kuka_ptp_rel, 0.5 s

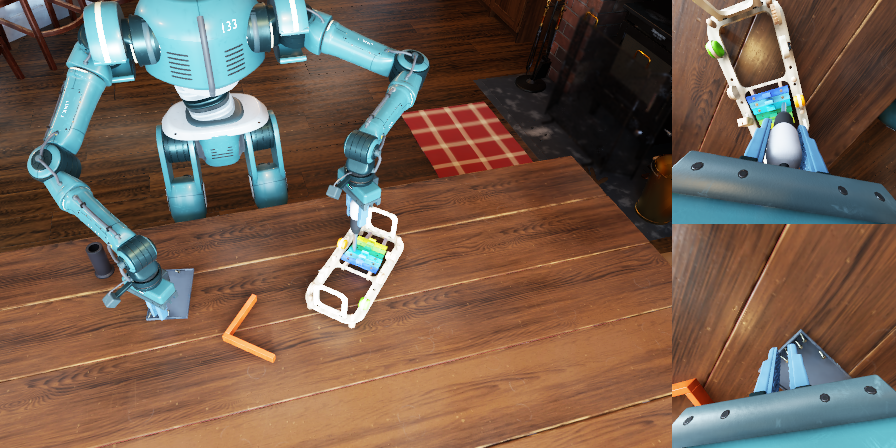R joints 54 30 -69 69 61 -81 80, 527 -210 32, 0 0 -100, -70 -72 0, 12. L joints 70 56 -79 100 78 -86 -28, 459 282 163, 0 0 -100, -95 -31 0, 34. Torso joints 440. Base. Camera 1309 -23 1074, -66 20 -72, 26 96 2

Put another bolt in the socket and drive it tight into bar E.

R: PTP_REL {A1 -0.09, A2 -0.01, A3 -0.02, A4 -0.08, A5 -0.04, A6 0.15, A7 -0.04}
L: PTP_REL {A1 -9.44, A2 -1.61, A3 12.42, A4 0.07, A5 -4.70, A6 -5.40, A7 -1.41}
L: GRIP(0.0)
SET_torso({t1 1.2})
